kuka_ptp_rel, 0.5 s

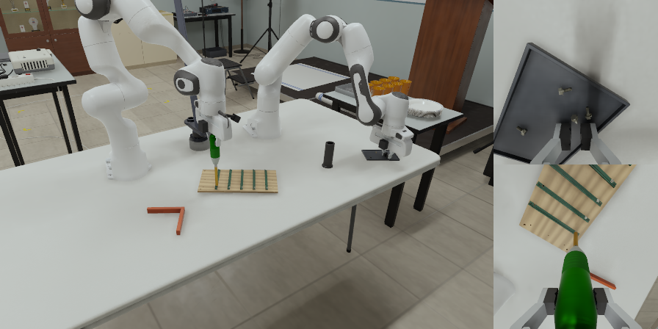R joints 16 -16 22 154 7 42 -59, 380 -123 219, 1 -2 -100, 100 0 1, 36. L joints -40 39 10 115 -14 27 -113, 573 657 18, 0 0 -100, 100 -4 0, 10. Camera 1429 -676 786, -73 48 -49, 55 83 0

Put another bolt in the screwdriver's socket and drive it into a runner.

R: PTP_REL {A1 -0.11, A2 0.95, A3 0.18, A4 0.40, A5 -0.26, A6 -1.32, A7 0.25}
R: GRIP(0.4)
L: PTP_REL {A1 0.02, A2 0.12, A3 -0.03, A4 -0.03, A5 -0.03, A6 -0.09, A7 0.02}
L: GRIP(9.8)
